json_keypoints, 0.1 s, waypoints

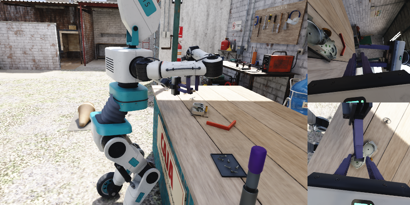R 440 -113 160, 22 21 -95, 97 0 22, 53. L 437 -96 152, 19 -98 -2, 0 -3 100, 18. Base. Camera -343 -1133 479, 42 85 -31, 90 -44 3
{"right": {"points": [413.7, -138.1, 274.0, 404.4, -113.1, 151.4, 475.5, -113.1, 167.7]}, "left": {"points": [414.9, 21.8, 154.8, 437.4, -96.5, 170.8, 437.5, -95.5, 133.1]}, "base": [0.0, 0.0, 0.000]}

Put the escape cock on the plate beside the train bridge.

{"right": {"points": [410.2, -140.6, 290.1, 401.3, -115.3, 167.5, 472.4, -115.4, 184.1]}, "left": {"points": [415.0, 33.9, 158.6, 437.5, -84.2, 165.9, 437.7, -83.7, 145.7]}, "base": [-0.1, -0.1, 0.000]}
